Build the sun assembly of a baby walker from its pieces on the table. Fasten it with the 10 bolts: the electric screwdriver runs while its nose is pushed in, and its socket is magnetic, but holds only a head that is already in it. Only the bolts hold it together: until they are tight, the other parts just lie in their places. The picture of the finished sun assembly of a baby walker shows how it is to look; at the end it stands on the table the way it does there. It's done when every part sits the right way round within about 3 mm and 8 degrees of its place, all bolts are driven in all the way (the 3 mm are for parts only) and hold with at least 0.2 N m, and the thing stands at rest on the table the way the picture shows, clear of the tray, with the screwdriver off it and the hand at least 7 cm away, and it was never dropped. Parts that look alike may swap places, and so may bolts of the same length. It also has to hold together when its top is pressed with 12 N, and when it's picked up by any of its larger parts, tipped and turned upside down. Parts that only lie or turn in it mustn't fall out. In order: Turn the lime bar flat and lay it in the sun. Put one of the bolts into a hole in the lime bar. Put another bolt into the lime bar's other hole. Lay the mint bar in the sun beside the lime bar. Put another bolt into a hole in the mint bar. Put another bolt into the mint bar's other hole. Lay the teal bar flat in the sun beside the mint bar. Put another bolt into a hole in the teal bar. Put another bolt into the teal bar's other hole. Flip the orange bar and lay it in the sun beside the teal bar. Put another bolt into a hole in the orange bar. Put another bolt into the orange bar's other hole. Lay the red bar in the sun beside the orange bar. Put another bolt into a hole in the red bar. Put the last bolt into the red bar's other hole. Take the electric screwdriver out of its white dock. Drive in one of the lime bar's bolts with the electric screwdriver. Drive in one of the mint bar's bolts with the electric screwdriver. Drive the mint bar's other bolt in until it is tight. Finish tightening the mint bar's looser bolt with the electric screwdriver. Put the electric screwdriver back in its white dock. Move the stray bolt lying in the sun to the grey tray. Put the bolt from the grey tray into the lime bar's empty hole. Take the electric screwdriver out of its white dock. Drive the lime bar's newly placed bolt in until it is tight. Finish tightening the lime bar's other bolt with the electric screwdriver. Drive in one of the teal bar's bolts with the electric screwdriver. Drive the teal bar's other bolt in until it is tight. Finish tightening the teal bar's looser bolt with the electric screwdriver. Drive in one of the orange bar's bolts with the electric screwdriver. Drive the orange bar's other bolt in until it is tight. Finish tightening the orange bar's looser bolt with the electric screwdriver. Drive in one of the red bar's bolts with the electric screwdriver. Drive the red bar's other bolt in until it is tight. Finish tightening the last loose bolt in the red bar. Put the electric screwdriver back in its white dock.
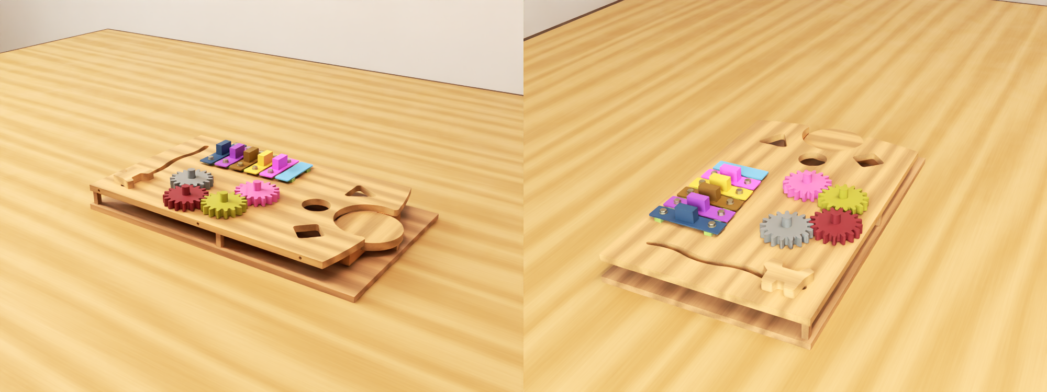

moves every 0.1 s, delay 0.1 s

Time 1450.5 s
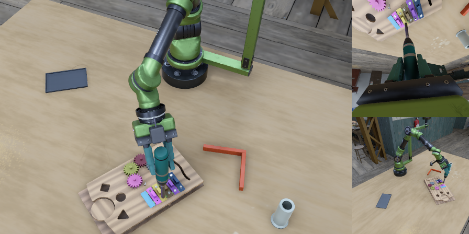C550 R489698374514583446597500525037e512622470

R499499500500516500500
R499499500500516500500
R499499500500516500500
R499499500500516500500
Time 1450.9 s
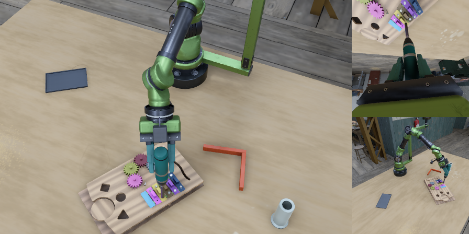C550 R488698374500583444600500500037e518621472

R499500500500512500500
hold
R499500500500501500500
hold
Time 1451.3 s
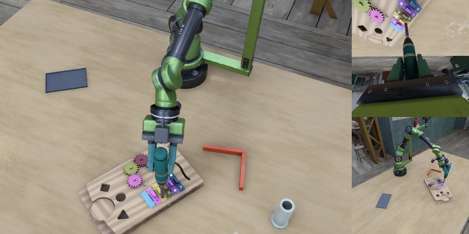C550 R488698374492583445599500486037e523622472

hold
hold
hold
hold
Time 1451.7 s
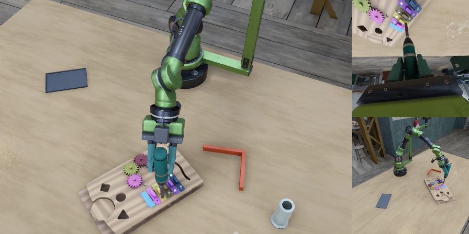C550 R488698374492583445599500486037e523622472

hold
hold
hold
hold
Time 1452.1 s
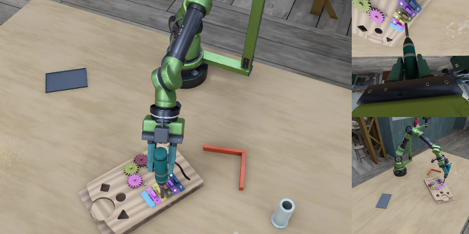C550 R488698374492583445599500486037e523622472

hold
hold
hold
hold
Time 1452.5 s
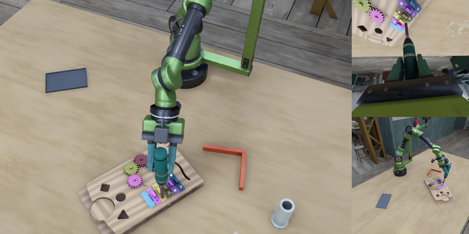C550 R488698374492583445599500486037e523622472

hold
hold
hold
hold
